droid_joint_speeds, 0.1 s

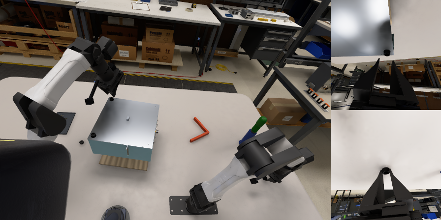R joints -74 18 110 29 85 -11, 172 -673 774, 19 -36 -91, 88 47 0, 18. L joints 29 36 31 86 90 1, 453 82 994, 41 -22 -89, 47 88 0, 32. Camera -126 -86 1497, 70 -11 -71, -4 -99 12

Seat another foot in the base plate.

[0.00, 0.00, -0.01, 0.02, 0.00, 0.00, 0.79, -0.01, -0.11, 0.20, -0.08, -0.03, -0.08, 0.50]
